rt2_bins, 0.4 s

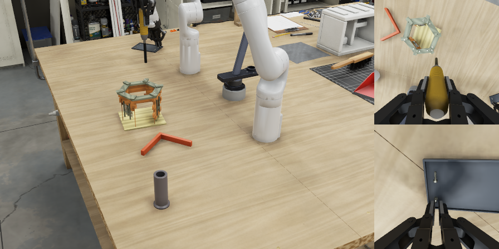R 81 -689 31, -25 -11 -96, 66 -75 -9, 7. L 369 -72 370, 0 0 -100, 30 -96 0, 30. Camera 864 1395 827, -36 -78 -51, -91 42 0

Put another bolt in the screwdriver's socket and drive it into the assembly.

0 128 128 128 127 128 129 254 128 128 128 128 128 128 255
